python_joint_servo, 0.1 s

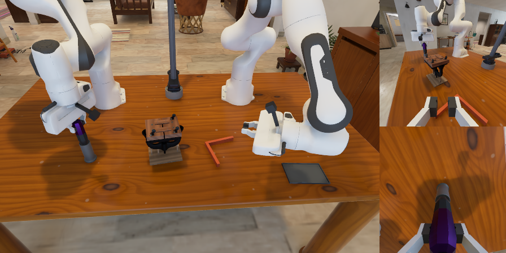R joints -104 23 101 151 -37 39 -38, 475 -344 172, 1 1 -100, 92 -40 0, 32. L joints 3 36 -13 108 64 110 29, 555 239 198, -42 -90 -9, -91 42 0, 15. Camera 1118 3 669, -78 6 -63, 7 100 1
right.servo_j([-1.816, 0.409, 1.768, 2.641, -0.642, 0.681, -0.666])
right.gripper.move(0.032)
left.servo_j([0.055, 0.621, -0.229, 1.879, 1.120, 1.928, 0.508])
left.gripper.move(0.015)

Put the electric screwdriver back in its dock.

right.servo_j([-1.817, 0.408, 1.769, 2.641, -0.643, 0.681, -0.665])
right.gripper.move(0.024)
